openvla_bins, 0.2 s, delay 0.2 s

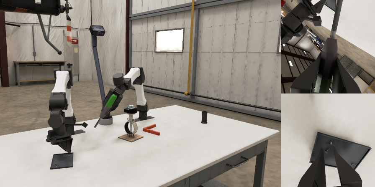R -357 278 1138, -1 99 12, 71 9 -70, 23. L -189 94 1231, -28 49 -82, 84 54 5, 30. Camera 511, 2 -99 -17

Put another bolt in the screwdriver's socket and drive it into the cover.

128 133 128 132 128 129 78 128 128 128 128 128 128 69
